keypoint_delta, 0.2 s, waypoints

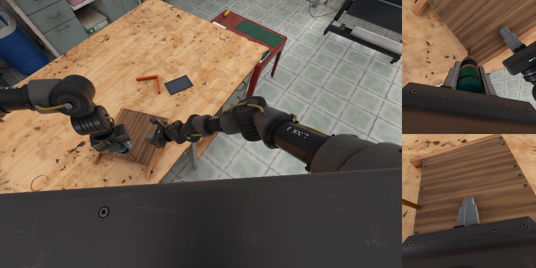R -246 747 350, -75 63 20, 26 0 97, 0. L -299 616 240, 0 100 -1, 92 0 40, 35. Base. Camera 795, 0 90 44, 100 0 0

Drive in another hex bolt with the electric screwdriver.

R499506501503504499503504499 L498504499486499496514499509 B500500500
